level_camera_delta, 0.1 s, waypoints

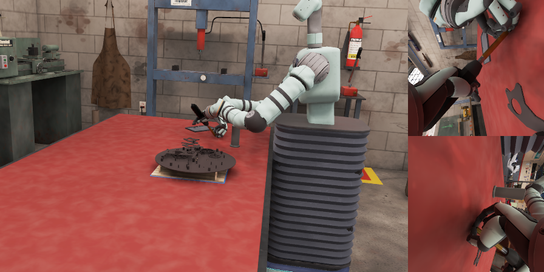R 78 499 1944, -63 75 -21, 44 11 -89, 0, tips 16 30 90, 17 45 89, 6 37 54. L -24 427 1893, -73 67 13, 1 20 -98, 0, tips 15 -58 96, 18 -62 106, 4 -32 101. Base. Camera 501, 1 25 97, 100 -5 0

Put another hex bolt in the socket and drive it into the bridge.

R500502499500500499500t500500500i500503502m500500500 L494491496500500500500t504480484i499508498m500504497 B500500500
